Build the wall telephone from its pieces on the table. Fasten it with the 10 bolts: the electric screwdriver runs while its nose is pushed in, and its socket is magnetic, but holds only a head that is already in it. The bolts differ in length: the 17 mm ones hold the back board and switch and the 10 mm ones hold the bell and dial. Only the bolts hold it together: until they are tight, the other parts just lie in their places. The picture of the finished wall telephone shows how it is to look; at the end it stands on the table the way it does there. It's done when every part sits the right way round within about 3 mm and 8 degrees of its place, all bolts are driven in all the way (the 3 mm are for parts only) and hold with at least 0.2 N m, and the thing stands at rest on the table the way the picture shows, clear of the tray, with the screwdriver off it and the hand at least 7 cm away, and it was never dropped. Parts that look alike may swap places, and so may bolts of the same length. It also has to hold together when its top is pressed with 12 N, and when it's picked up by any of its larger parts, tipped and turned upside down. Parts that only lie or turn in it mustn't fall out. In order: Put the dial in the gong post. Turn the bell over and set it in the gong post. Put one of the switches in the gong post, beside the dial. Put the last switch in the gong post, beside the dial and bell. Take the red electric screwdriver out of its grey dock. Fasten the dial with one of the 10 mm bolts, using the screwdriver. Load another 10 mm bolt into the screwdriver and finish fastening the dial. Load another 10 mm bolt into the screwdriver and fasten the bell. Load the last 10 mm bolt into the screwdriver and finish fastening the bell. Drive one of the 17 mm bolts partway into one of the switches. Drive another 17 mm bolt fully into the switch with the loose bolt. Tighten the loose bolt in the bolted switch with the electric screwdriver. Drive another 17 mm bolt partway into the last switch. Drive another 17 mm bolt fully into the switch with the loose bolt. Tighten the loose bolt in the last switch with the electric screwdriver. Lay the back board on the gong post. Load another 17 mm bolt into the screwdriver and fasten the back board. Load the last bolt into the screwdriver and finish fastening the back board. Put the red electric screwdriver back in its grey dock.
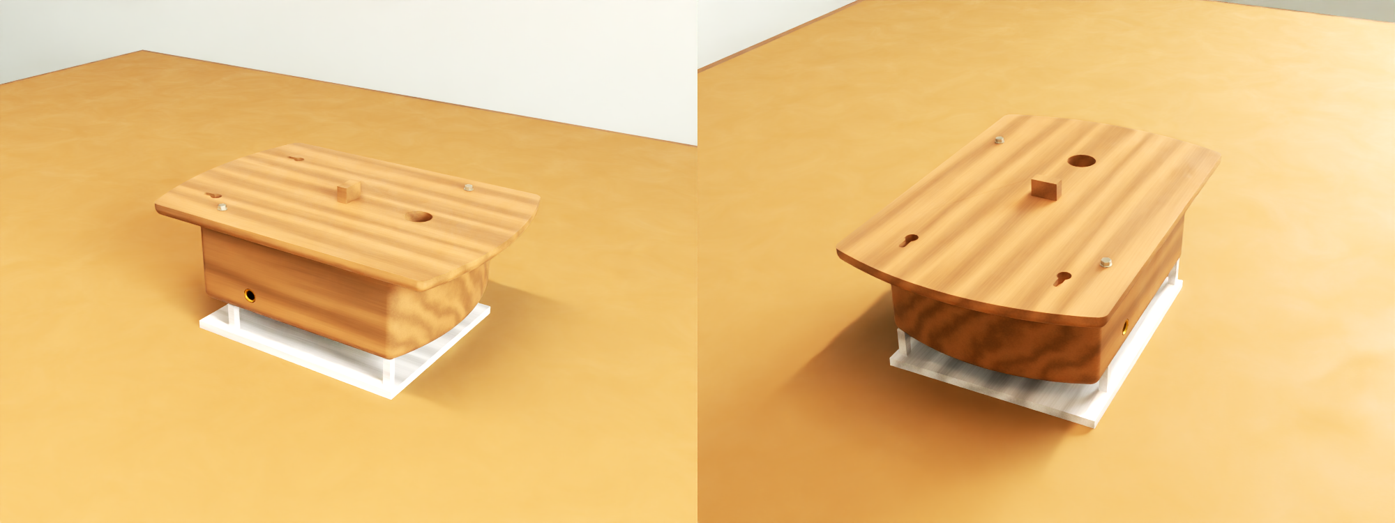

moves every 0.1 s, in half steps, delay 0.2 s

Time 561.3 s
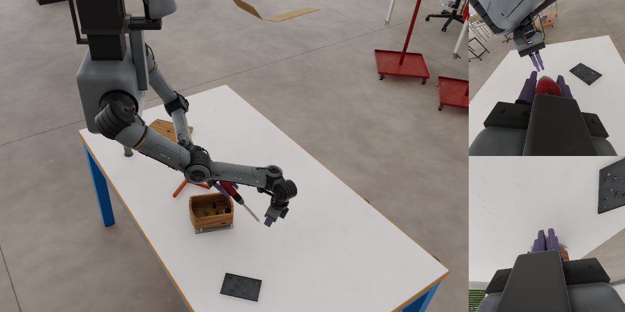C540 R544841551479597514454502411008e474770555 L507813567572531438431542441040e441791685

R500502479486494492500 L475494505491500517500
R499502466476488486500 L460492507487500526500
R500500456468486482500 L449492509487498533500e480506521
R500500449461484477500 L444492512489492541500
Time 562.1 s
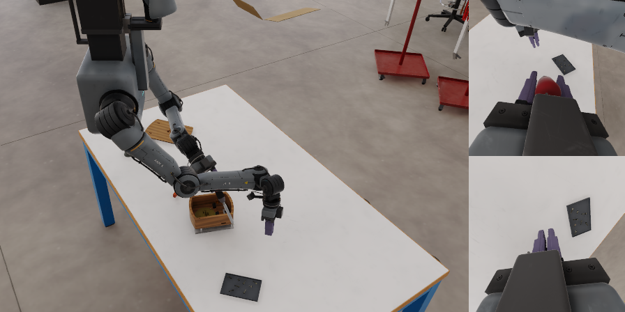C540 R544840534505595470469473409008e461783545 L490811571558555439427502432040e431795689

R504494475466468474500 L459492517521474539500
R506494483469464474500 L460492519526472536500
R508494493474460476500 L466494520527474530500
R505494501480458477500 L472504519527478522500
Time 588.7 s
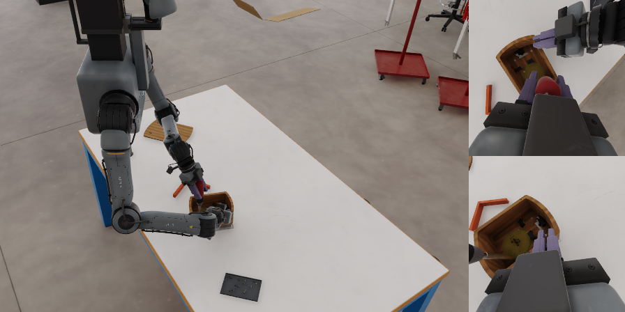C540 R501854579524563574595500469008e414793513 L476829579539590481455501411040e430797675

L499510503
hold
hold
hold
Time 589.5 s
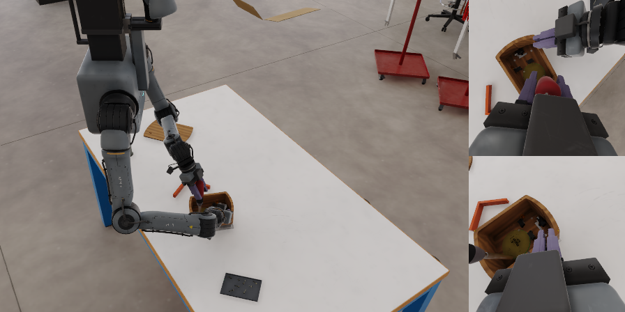C540 R501854579524563574595500469008e414793513 L476830579539590481455501411040e430797675

L497510502
hold
hold
L498512501
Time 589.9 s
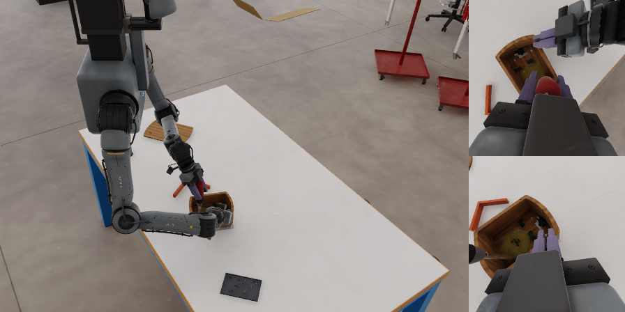C540 R501854579524563574595500469008e414793513 L476830579539590481455501411040e430797675

hold
hold
hold
hold
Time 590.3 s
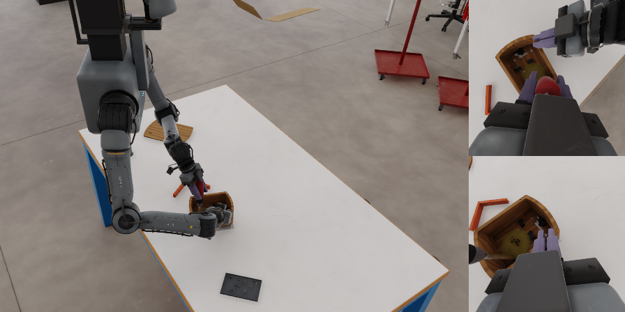C540 R501854579524563574595500469008e414793513 L476830579539590481455501411040e430797675

hold
L499512503
hold
hold
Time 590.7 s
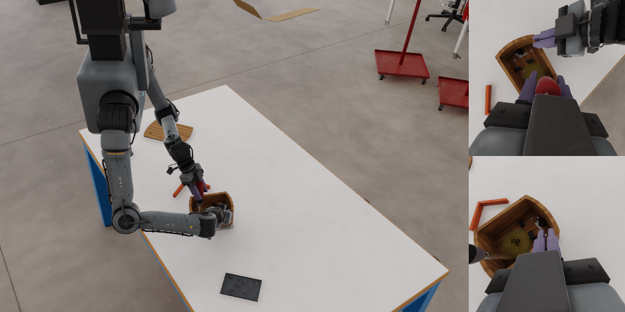C540 R501854579524563574595500469008e414793513 L476830579539590481455501411040e430797675

hold
hold
hold
hold
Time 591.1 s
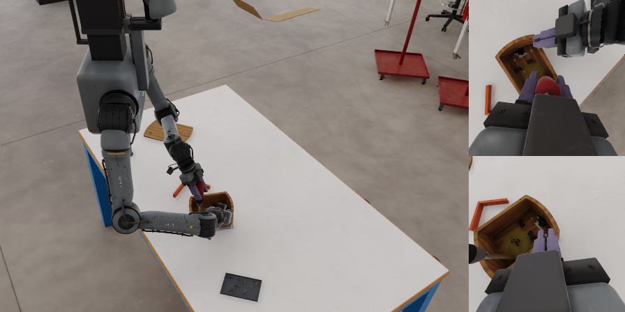C540 R501854579524563574595500469008e414793513 L476830579539590481455501411040e430797675

hold
L498512501
hold
hold
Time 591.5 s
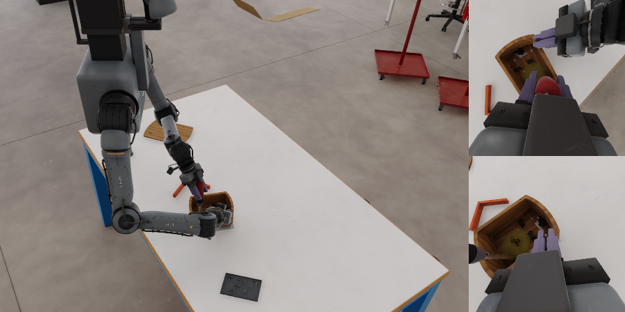C540 R501854579524563574595500469008e414793513 L476830579539590481455501411040e430797675

L498512501
hold
hold
hold
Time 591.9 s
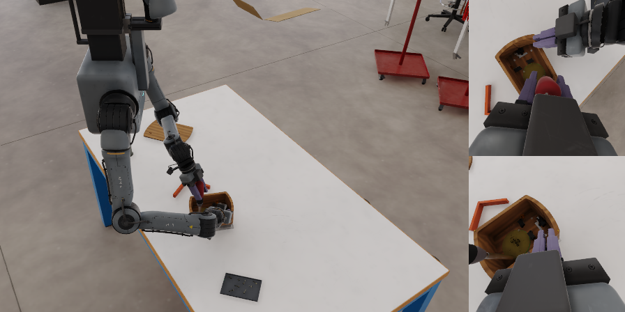C540 R501854579524563574595500469008e414793513 L476830579539590481455501411040e430797675

hold
hold
hold
hold
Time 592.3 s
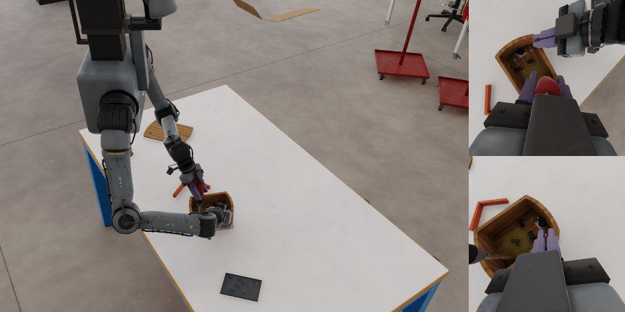C540 R501854579524563574595500469008e414793513 L476831579539590481455501411040e430797675

hold
hold
hold
hold
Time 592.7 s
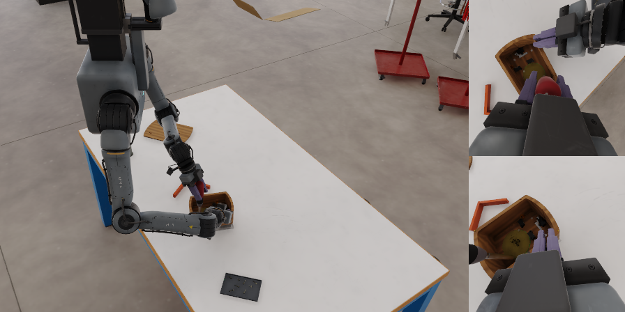C540 R501854579524563574595500469008e414793513 L476831579539590481456501410040e430797675

hold
hold
hold
hold
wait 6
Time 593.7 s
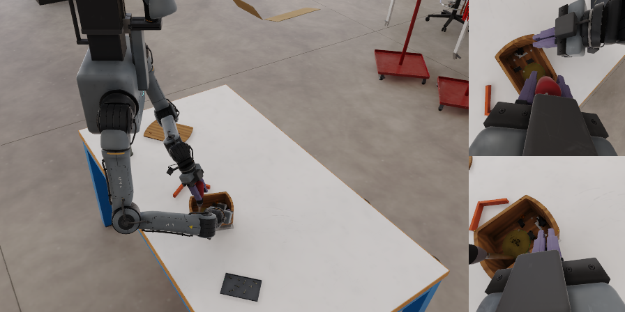C540 R501854579524563574595500469008e414793513 L476831579539590481455501411040e430797675

hold
hold
hold
hold
hold
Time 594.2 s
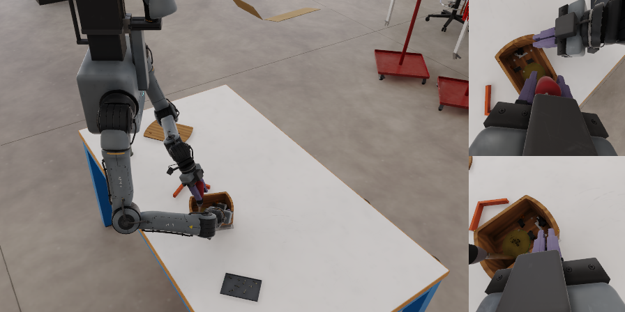C540 R501854579524563574595500469008e414793513 L476831579539590481455501411040e430797675

hold
hold
hold
hold
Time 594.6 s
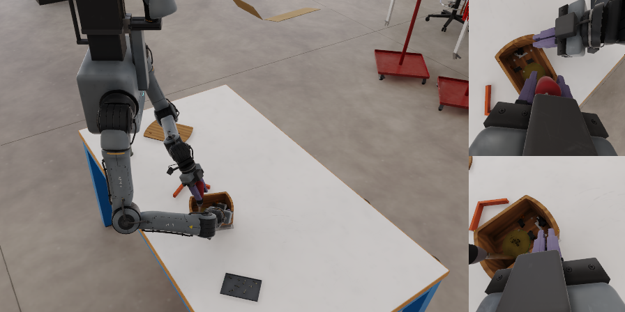C540 R501854579524563574595500469008e414793513 L476831579539590481455501411040e430797675

hold
hold
hold
hold
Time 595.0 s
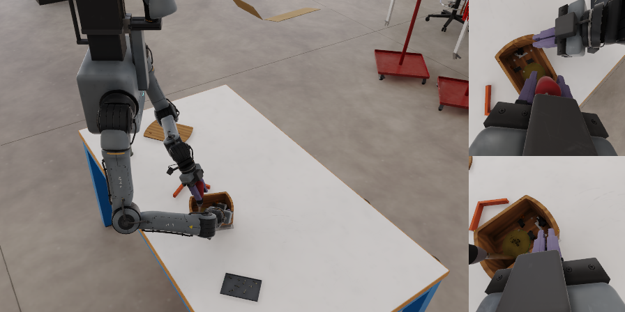C540 R501854579524563574595500469008e414793513 L476831579539590481455501411040e430797675

hold
hold
hold
hold
hold
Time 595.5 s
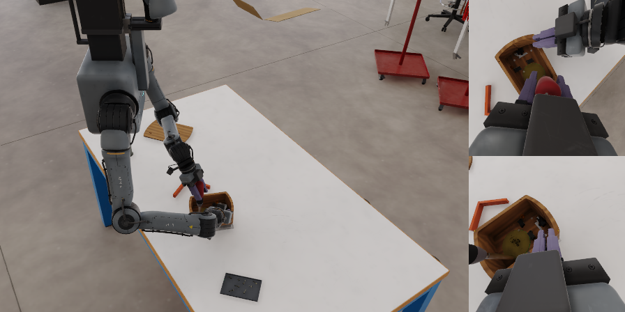C540 R501854579524563574595500469008e414793513 L476831579539590481455501411040e430797675

hold
L499508503
L497502502
L497496502
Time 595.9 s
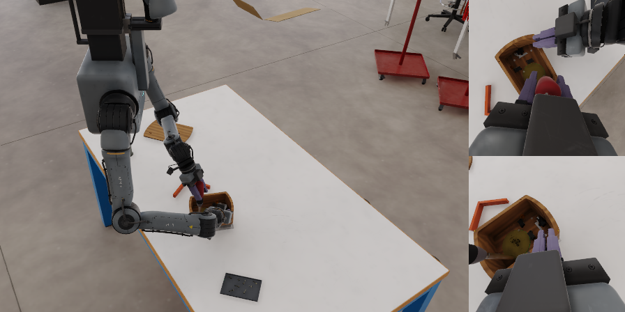C540 R501854579524563574595500469008e414793513 L476830579539590481455501411040e430797675

hold
L498506501
L498512501
L498516501
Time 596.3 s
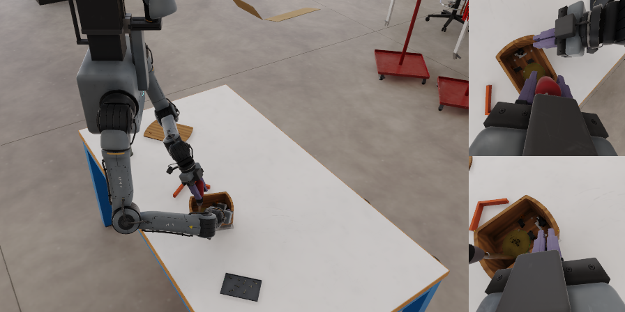C540 R501854579524563574595500469008e414793513 L476830579539590481455501411040e430797675

L498514501
hold
hold
hold
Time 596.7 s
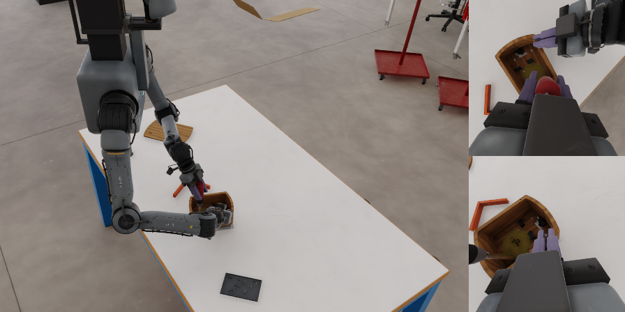C540 R501854579524563574595500469008e414793513 L476831579539590481455501411040e430797675

hold
hold
hold
hold
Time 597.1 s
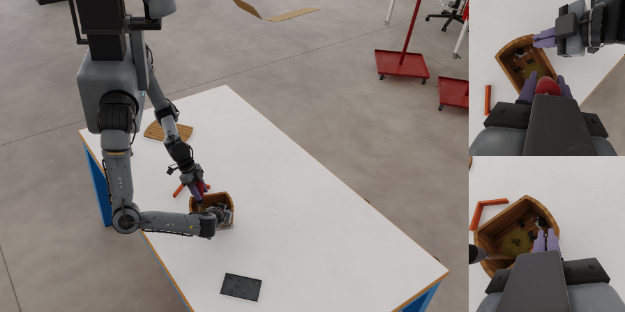C540 R501854579524563574595500469008e414793513 L476831579539590481455501411040e430797675

hold
hold
hold
hold
